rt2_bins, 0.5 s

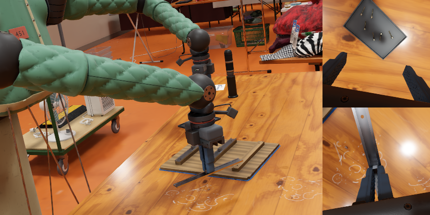R 784 -180 107, 0 0 -100, 80 -61 0, 7. L 581 447 125, 0 0 -100, 1 100 0, 100. Camera 1190 -1274 635, -41 87 -29, 91 38 -15

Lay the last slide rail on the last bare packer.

0 135 219 128 128 127 161 255 128 128 128 128 128 128 23
